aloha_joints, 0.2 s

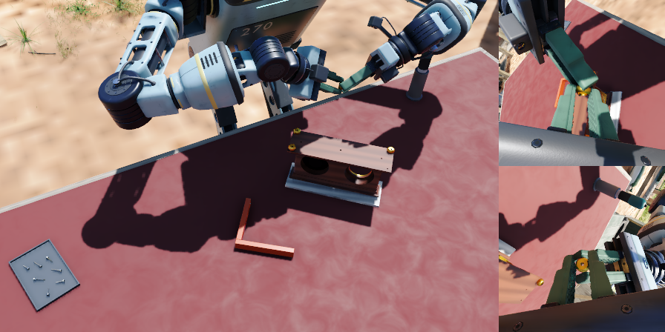R joints 108 44 -70 124 -83 49 -138, 437 -11 991, 7 82 -56, -57 50 65, 17. L joints 102 44 -67 116 112 -47 -90, 449 8 990, -4 -90 -44, -52 40 -76, 17. Torso joints 350. Base. Camera 1165 -598 1727, -60 30 -74, 44 90 0
[1.789, 0.765, -1.175, 2.031, 1.960, -0.814, -1.579, 0.15, 1.887, 0.776, -1.217, 2.156, -1.456, 0.853, -2.402, 0.15, 0.350, 0.000, 0.000, 0.000]

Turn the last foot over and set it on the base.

[1.789, 0.765, -1.175, 2.031, 1.961, -0.814, -1.579, 0.00, 1.887, 0.777, -1.217, 2.156, -1.456, 0.853, -2.402, 0.00, 0.350, 0.000, 0.000, 0.000]
